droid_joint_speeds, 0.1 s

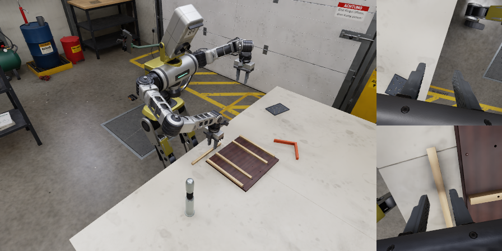R joints 80 21 -106 102 -103 73 -1, 375 -39 36, -1 0 -100, 100 -9 -1, 34. L joints 105 72 -78 123 -71 109 -35, 328 293 311, 0 1 -100, -100 -1 0, 44. Torso joints 392. Base. Camera 929 -897 1011, -51 59 -63, 76 65 0

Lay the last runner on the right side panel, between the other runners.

[-0.14, -0.05, -0.08, -0.14, -0.13, -0.11, -0.01, 0.69, 0.00, 0.00, 0.00, 0.00, 0.00, 0.00, 0.00, 0.60, 0.000, 0.000, 0.000, 0.00]
